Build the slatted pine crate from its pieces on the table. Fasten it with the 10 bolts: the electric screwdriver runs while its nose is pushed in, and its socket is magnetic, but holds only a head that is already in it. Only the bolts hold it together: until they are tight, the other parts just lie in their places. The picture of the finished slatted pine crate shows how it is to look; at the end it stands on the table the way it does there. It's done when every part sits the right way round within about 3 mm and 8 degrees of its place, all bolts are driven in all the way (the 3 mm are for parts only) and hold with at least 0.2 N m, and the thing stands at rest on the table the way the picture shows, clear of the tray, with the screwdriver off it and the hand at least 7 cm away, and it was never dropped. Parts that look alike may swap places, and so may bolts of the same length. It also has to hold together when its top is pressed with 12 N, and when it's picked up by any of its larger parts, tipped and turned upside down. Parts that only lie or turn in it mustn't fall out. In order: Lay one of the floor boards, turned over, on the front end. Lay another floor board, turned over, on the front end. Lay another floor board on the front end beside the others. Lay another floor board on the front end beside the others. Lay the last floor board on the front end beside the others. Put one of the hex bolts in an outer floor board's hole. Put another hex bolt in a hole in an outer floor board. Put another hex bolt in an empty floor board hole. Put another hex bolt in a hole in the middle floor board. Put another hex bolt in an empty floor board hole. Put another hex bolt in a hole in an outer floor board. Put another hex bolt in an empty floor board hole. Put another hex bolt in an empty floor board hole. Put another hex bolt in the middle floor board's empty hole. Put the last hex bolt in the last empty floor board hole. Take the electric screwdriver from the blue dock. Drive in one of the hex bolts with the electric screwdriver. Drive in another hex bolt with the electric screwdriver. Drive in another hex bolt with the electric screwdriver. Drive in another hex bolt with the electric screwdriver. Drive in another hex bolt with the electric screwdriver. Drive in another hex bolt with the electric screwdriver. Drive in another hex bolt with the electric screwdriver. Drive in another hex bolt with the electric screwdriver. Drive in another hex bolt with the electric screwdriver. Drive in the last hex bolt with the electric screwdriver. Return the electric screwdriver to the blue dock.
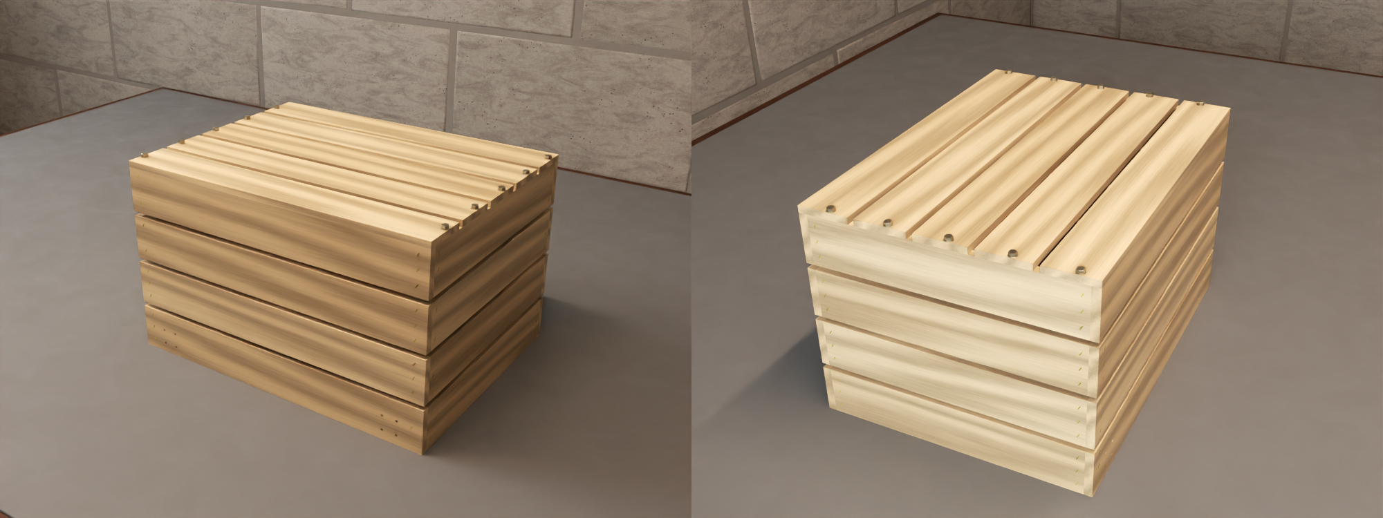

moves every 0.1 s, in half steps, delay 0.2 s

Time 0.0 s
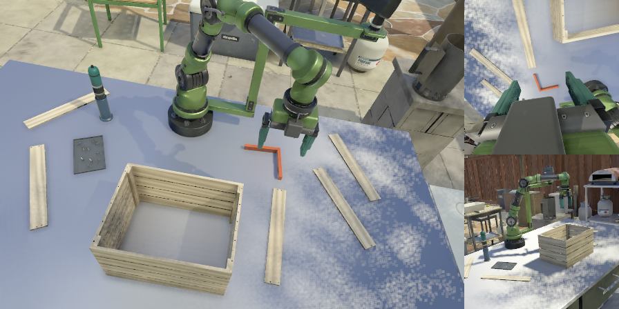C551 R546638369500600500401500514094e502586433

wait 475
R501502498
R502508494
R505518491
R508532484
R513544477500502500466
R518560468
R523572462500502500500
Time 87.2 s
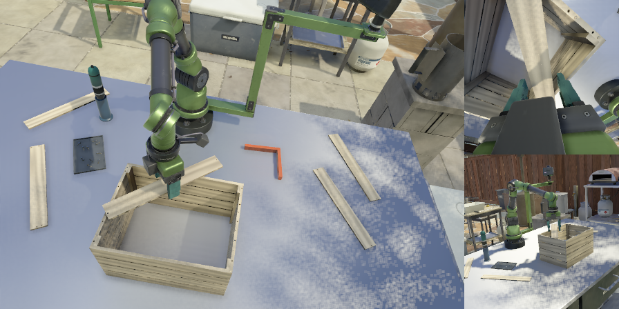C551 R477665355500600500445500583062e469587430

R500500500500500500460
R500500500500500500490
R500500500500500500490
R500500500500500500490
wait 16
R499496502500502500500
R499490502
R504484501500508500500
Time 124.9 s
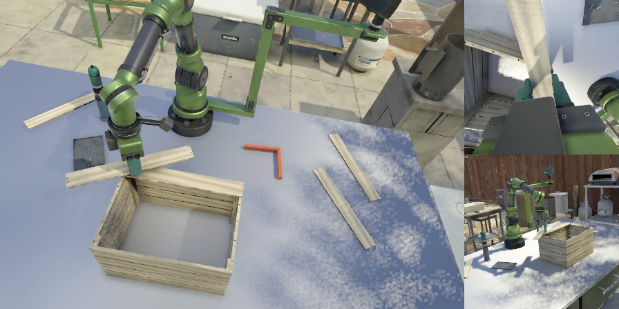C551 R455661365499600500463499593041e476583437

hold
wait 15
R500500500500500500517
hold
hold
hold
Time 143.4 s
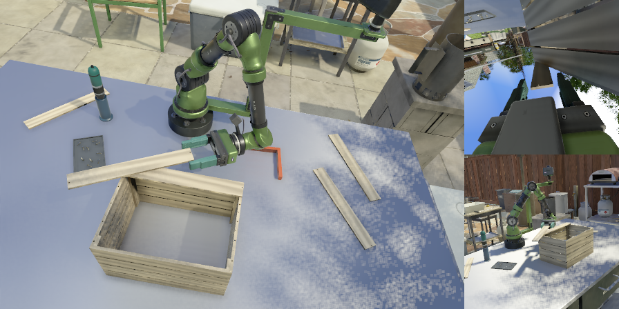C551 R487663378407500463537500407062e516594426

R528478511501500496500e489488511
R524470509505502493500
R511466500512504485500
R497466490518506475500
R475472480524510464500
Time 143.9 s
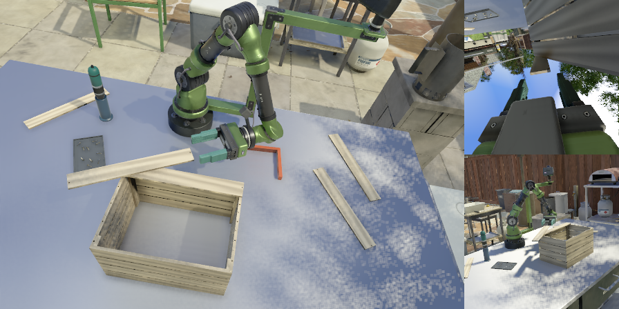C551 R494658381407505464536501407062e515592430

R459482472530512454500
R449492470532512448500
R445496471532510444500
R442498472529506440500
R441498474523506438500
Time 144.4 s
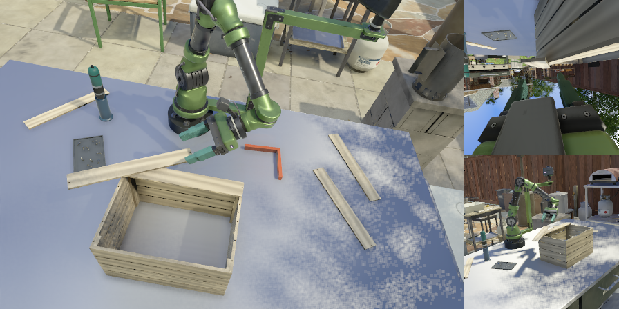C551 R484653375415548480530513405062e498583439

R440500478519504437500
R439500479518502436500
R441498482513502437500
R442498485508500439500
R447498489503498446500
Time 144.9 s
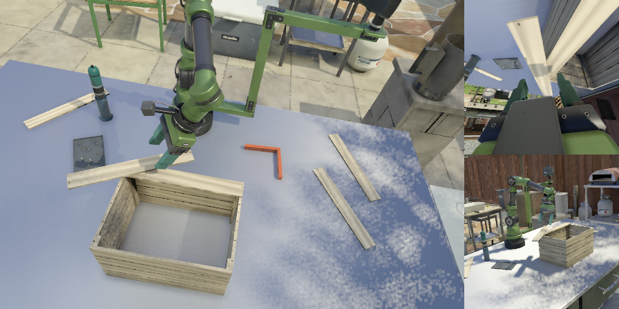C551 R468652368456590497534514407062e487581445

R457500490502498454500
R471500493502500467500
R480500497500500478500
R488500498500500489500
R496500500500500496500
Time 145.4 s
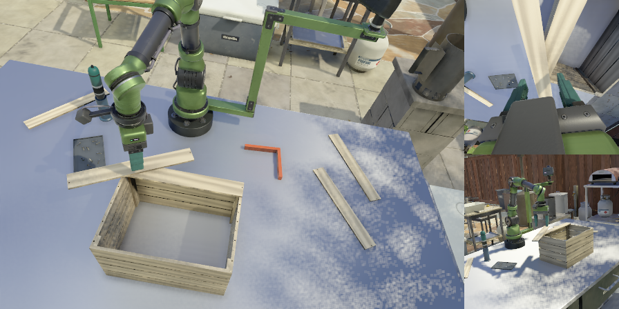C551 R456652365496600500537501407062e482582439

hold
hold
hold
hold
hold
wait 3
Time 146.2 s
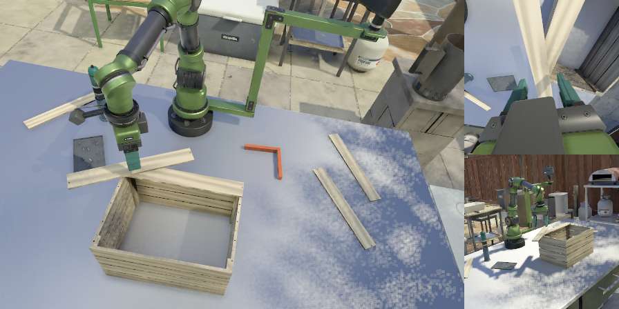C551 R455652365500600500537500407062e481582438

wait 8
R500506500
R500514500
R499526502
R497536501500502500500
R497540501
R497536501500502500500
R499526502
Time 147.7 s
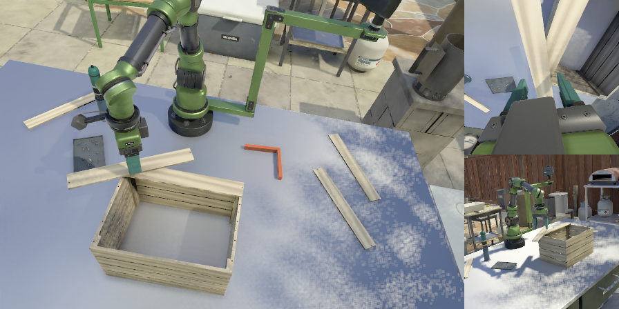C551 R455657366500600500537500407062e481583437

R500514500
R500506500
hold
hold
hold
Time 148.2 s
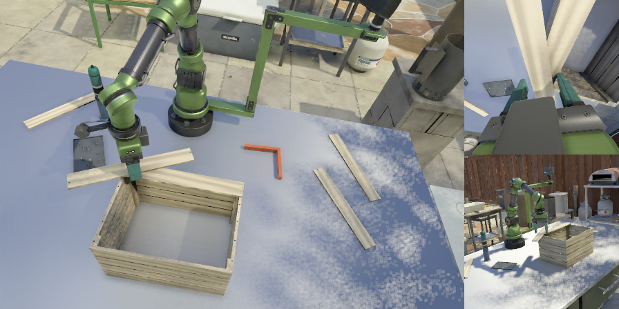C551 R455663366500600500536500407062e480583436

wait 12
R500500500500500500460
R500500500500500500460
R500500500500500500460
hold
hold
R500500500500500500460
R500500500500500500490
R500500500500500500490
R500500500500500500490
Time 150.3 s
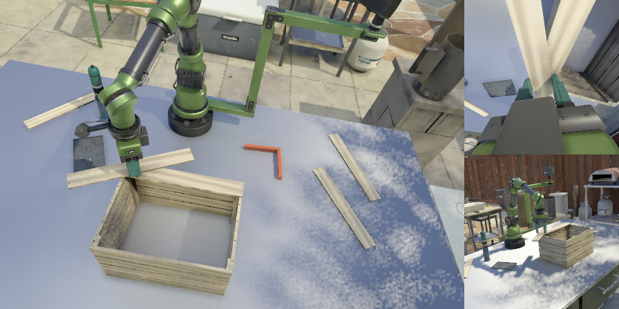C551 R455663366500600500536500407041e480583436

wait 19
R501496498
R503490499500502500500
R511486493502506501500
R521482484503510499500
R535482475503516499500
R548480469503522499500
R562484461504530500500
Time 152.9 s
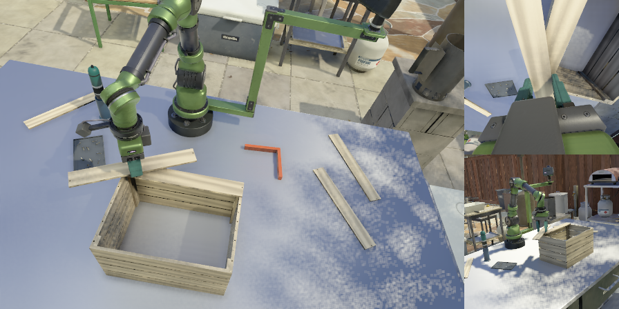C551 R457660364500600501532501405041e481583435

R572490456506536500500
R576496456506536500500
R574500462504534501500
R561508469504528501500
R547514477502522501500
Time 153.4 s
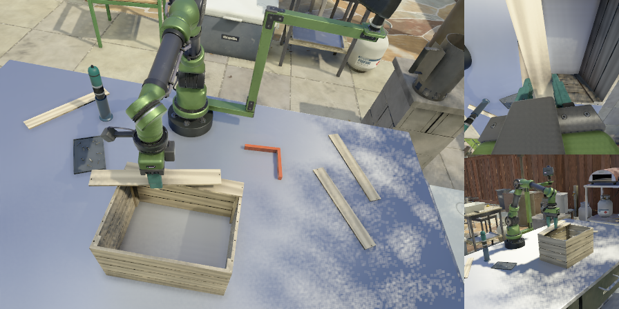C551 R474657354501600505504505400041e485586427

R531516486502514501500
R518516492500508500500
R508514496
R503512499
hold
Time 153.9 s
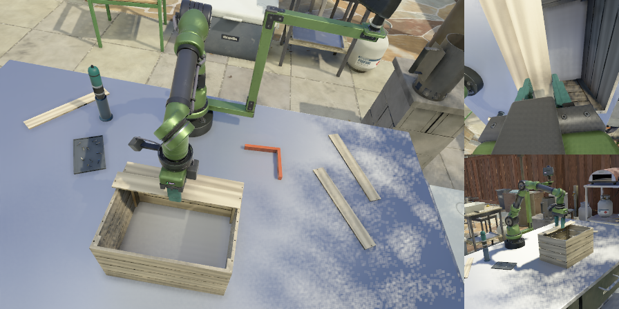C551 R485660348500600507486507401041e488589421

R500502500
R500500500
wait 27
R500502500
R500504500
R500508500
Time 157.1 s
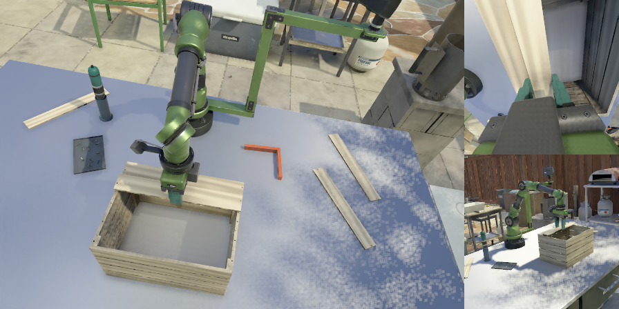C551 R485662348501600507486507401041e488590421

R500508500
R500508500
R500506500
R500504500
hold
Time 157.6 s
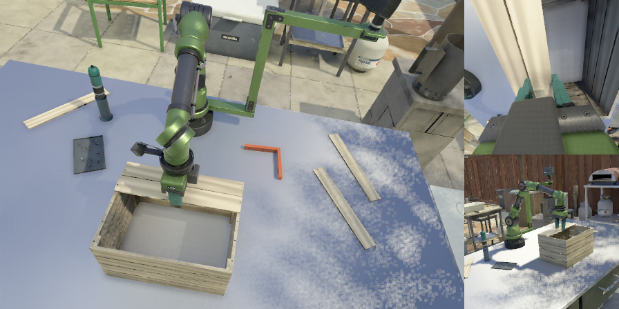C551 R485664348501600507486507401041e488590420

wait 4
R500500500502500501514
R500500500502500501510
hold
hold
hold
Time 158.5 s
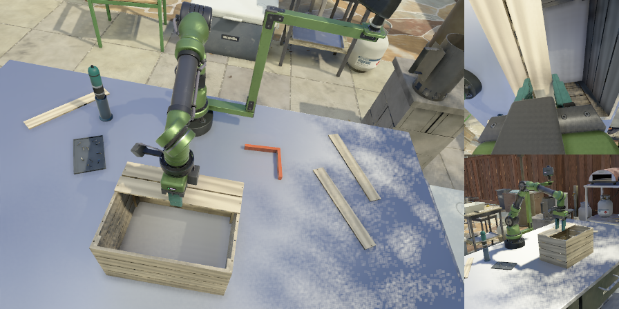C551 R485664348501600507486507401050e489590420

hold
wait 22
R500500500498500499500
R500496500494500500500
R500492500491500501500
R500490500491500501500
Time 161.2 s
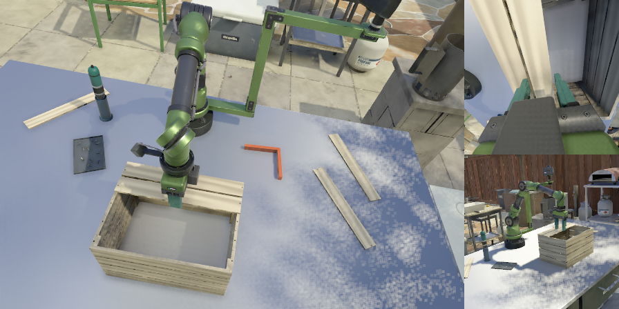C551 R485664348501600506486506401051e488590420

R500492500491500501500
hold
hold
R500500500500500500471
hold
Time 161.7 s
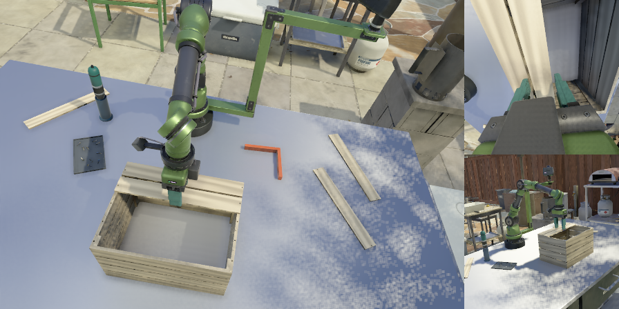C551 R485662348500600500486500401051e488588424

hold
hold
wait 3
R500502500
R500504500
R500506500
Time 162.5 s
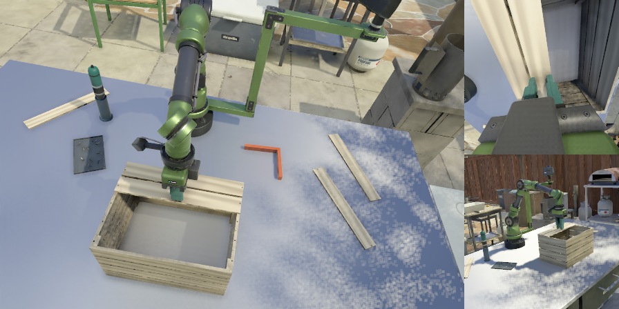C551 R485662348500600500486500401022e488588424

R500508500
R500508500
R500506500
hold
R500504500
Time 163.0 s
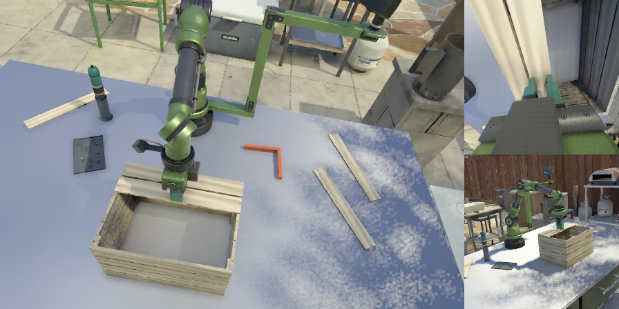C551 R485664348500600500486500401022e488588424

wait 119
R500500500
R500490500
R505478498500498500500
R515466495500494500500
R529458492500488500500
R542452490500480500538
R561458486498472499500
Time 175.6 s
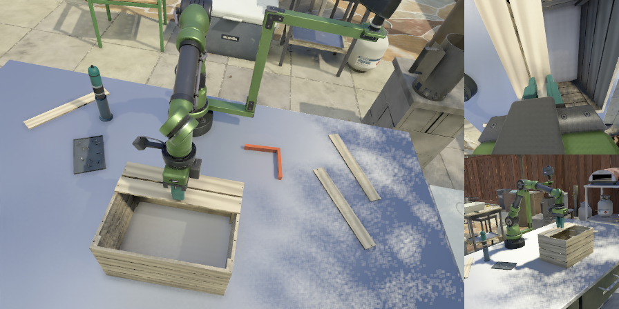C551 R487660348500600500488500401022e489588424

R578470484498466499500
R592484488498460499500
R598498490497458501500
R600510495497456501500
R601520499498456499500
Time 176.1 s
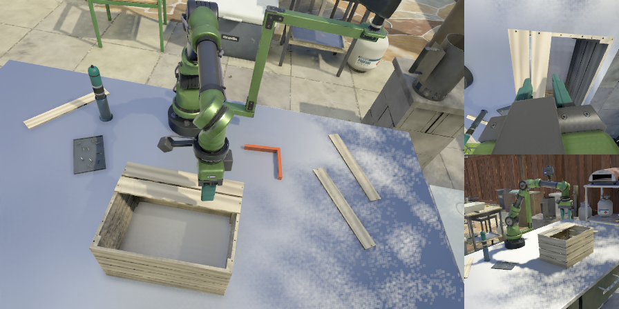C551 R504650344500600499515499401050e493589422

R602526502498456499500
R600528506498456499500
R601526510498458499500e540518489
R601526514498458499500
R599528520496456499500
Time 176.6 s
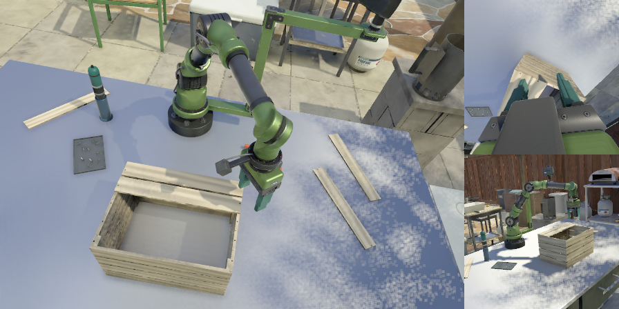C551 R532655344501600497553498415060e501594417

R598528524496456499500
R598528530498456499500
R596528534498456499500
R594526535498456499500
R592526539498458499500
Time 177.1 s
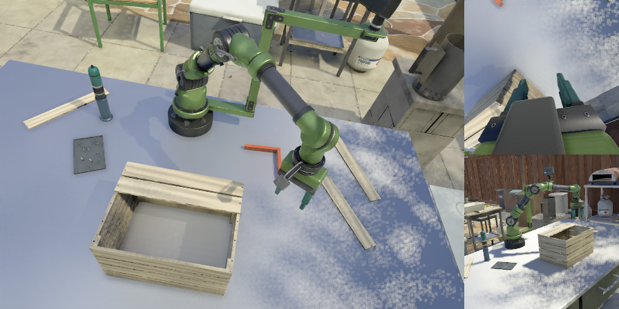C551 R558663350502600496583496444060e511599415

R592526545496458499500
R591526547496456499500
R588526550498456499500
R584526555498456499500
R583526559498458499500
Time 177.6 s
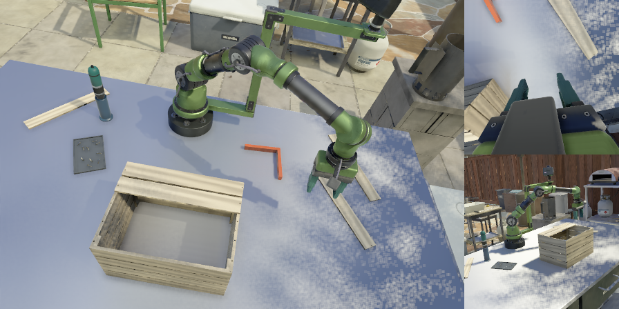C551 R584670361504600495598495481060e523606415

R582526561498458499500e538532506
R574532558499460497500e530534499
R560540550499466497500e524532494
R545542540498474499500
R534540530498482499500e515524495
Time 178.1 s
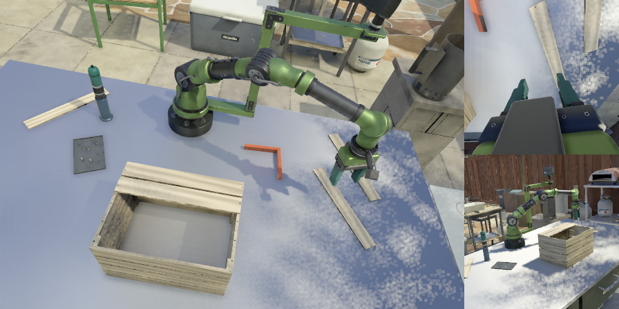C551 R605678376506600496598495521060e533614416

R521534518498490499500
R508528507
R503518503501498498500e497506490
hold
hold
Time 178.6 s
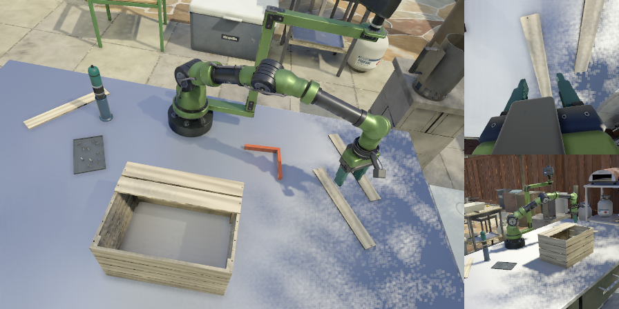C551 R613687383507600495593495535060e537620415

hold
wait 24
R500506500499500502500
R497516501501500503500
R497534501503500503500
R498554499504500506500
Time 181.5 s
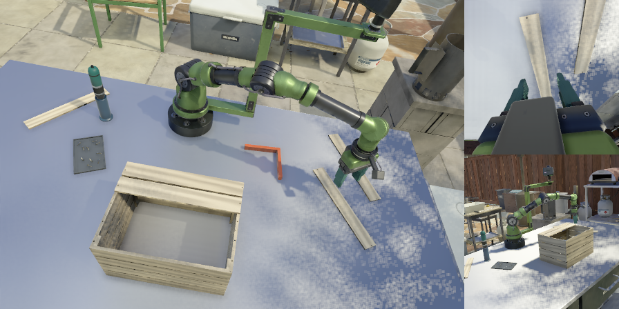C551 R613689383507600495593495536060e537621414

R499566502504500508500
R499570502504500508500
R501562503502500505500
R501550503503500503500
R500532500
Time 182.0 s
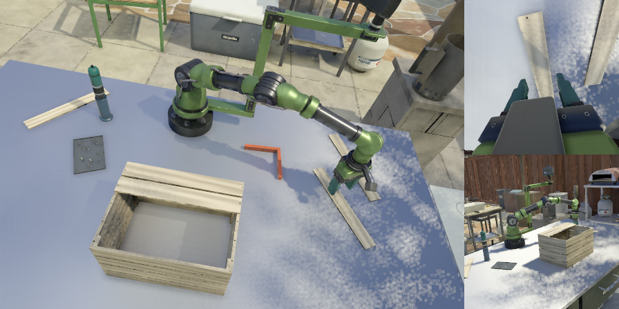C551 R613703384502600499593499536060e541630413

R501518498
hold
R500502500
hold
hold
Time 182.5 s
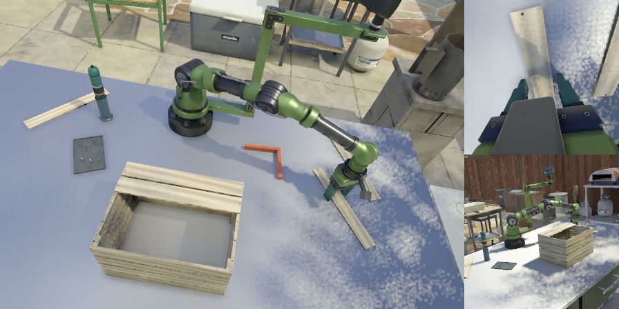C551 R613711384500600500593500536060e543635412

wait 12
R500500500500500500460
R500500500500500500460
R500500500500500500460
hold
hold
R500500500500500500460
R500500500500500500490
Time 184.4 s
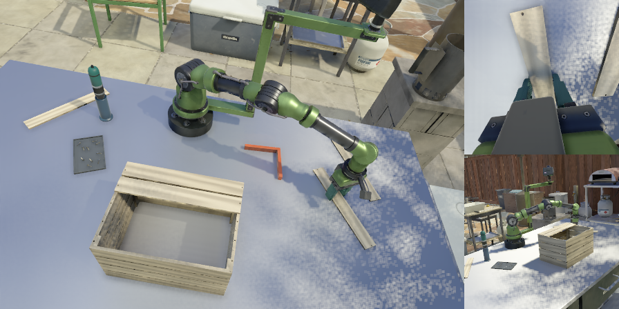C551 R613711384501600500593499536042e543634412

R500500500500500500490
R500500500500500500490
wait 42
R500498500
R500490500
R498480499
R498466499
R498454499500502500500e490482498
R493440497498508499500
R485428494496514494500
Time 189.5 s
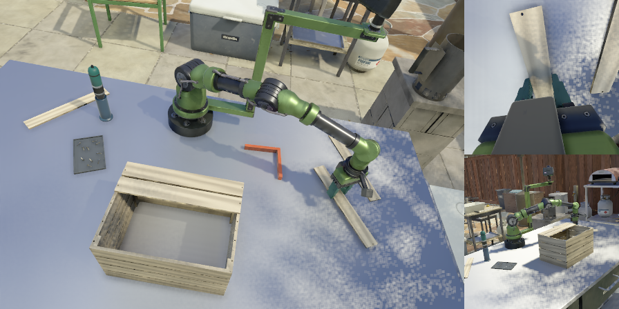C551 R613707384501600500593499536041e542632413

R475420493493522489500e447424493
R464416489490530486500
R454418487488540481500
R447420487488548476500
R439422486488550474500
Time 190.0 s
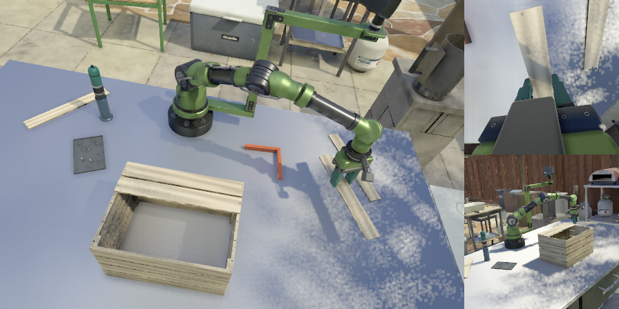C551 R607687382508600494598494520041e531616412

R437420487489552472500
R436420489490552471500
R437420491492552471500
R436418493492550469500
R436418493492548465500
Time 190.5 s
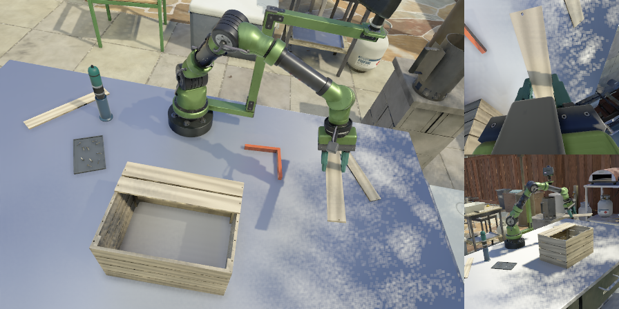C551 R592666379526593475592468477041e507592423

R436418495492548465500
R437418496494548464500
R437418496495546462500
R437418498493542461500
R438416500494542459500
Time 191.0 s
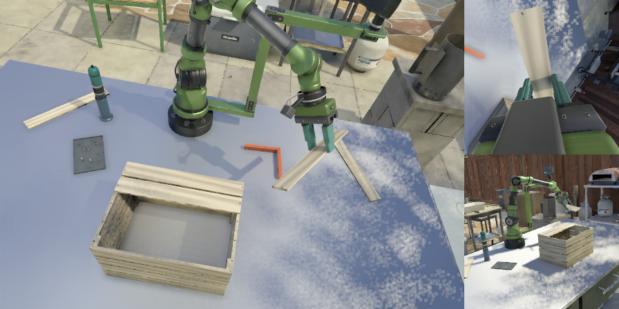C551 R574644377538580454558441444041e492580449

R441416504495540457500e473510595
R444418507494536459500
R448424508495532462500
R453436506497528467500
R464450504498522471500
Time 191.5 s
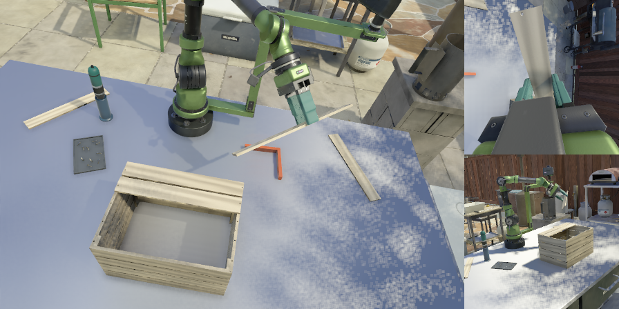C551 R558621378545561434508424435041e484581477

R475466504497514480500
R484478503498508489500
R493488502500504496500
hold
hold
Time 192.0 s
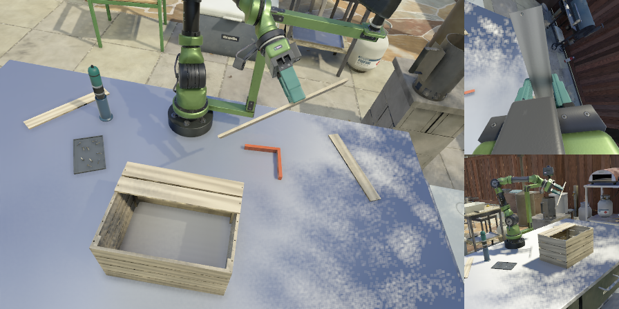C551 R549609379545549425479424438041e482585488

hold
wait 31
R499500497500502500500
R494502493503504497500
R490504488508510495500
R482508480514516490500
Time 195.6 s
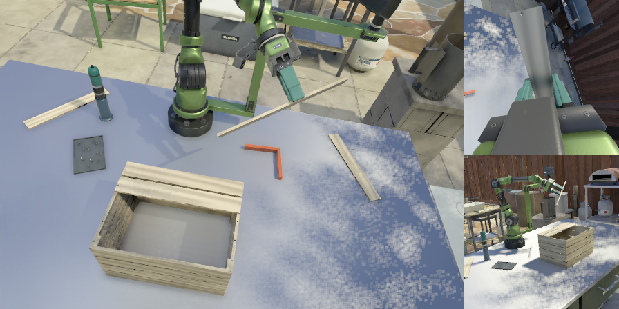C551 R549609379544549425477425438041e482585488

R474512471523522485500
R467516462529530481500
R461516456532538478500
R453518455533542476500
R451520454533544476500
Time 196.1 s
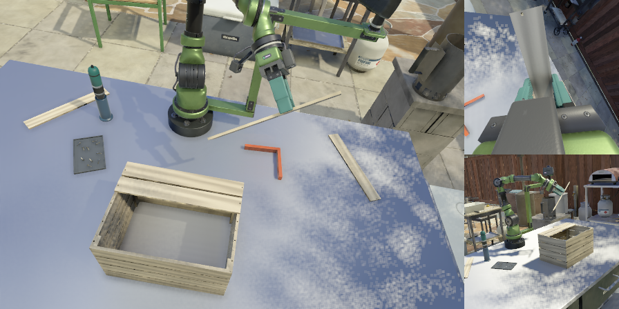C551 R542612371536558427455442432041e486583484

R448520455533546476500
R448520457533548476500
R447520459530548477500
R444518460530548477500
R442518461528550476500
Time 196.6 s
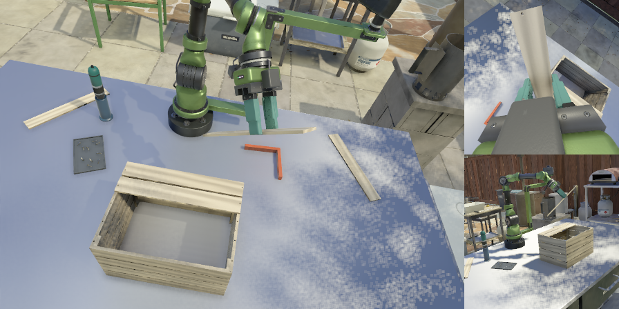C551 R529617359521573435419476447041e491581472

R443518464527552478500
R442518466527554480500
R441518469527556480500
R438518471524556481500
R438518472524556481500
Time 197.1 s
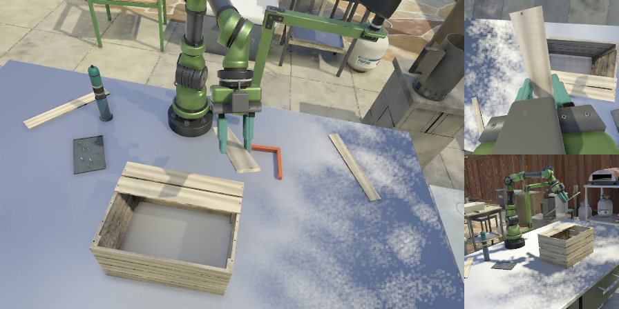C551 R513622349509585449401504490041e488579455

R438518472523558483500
R439518475523558485500
R439522479521558484500
R442526483520558486500
R446534484521560489500
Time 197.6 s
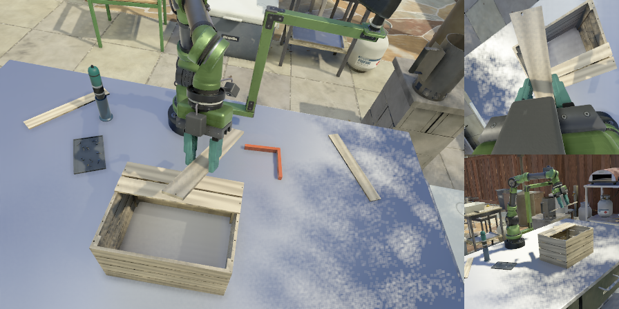C551 R496627342501594467412516544041e482582439

R452542486521560489500
R459550491521560491500
R464554493521560491500
R466560494520562492500
R468562494521560495500
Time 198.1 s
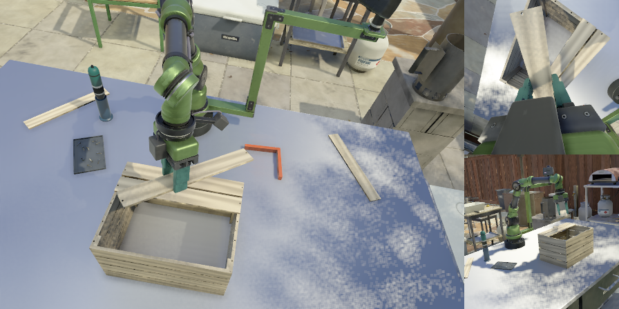C551 R483638339498599486452511587041e478587425

R472560494518556496500
R476558495517550496500
R480552497514540497500
R484546498511530500500e485520477
R490536498506518500500
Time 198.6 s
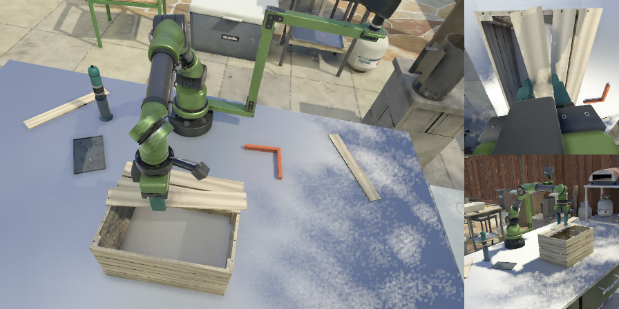C551 R476654338500600505502495600041e475595414

R494526500503510499500
R498518499
R500510500
R500504500
hold
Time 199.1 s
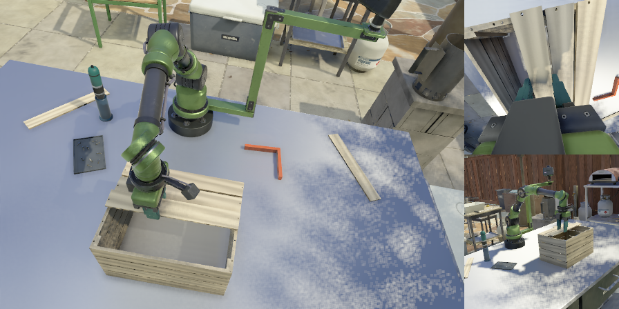C551 R474662337502600509515491599041e473598410

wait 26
R500502500
R500504500
R502506501
R502510501
R500510500
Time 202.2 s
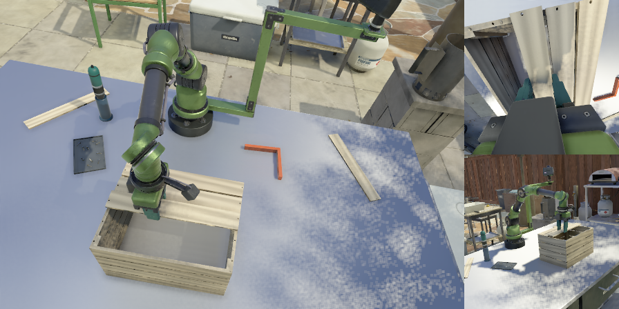C551 R474662337502600509514491599041e473598410

hold
R499504502
hold
R500500500
hold
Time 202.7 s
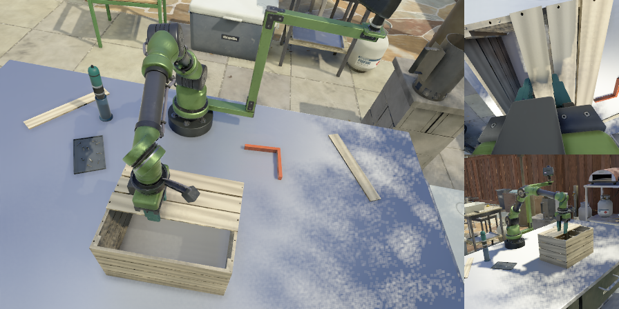C551 R474664338502600509514491599041e473598410

hold
hold
R500500500500500500514
R500500500500500500510
hold
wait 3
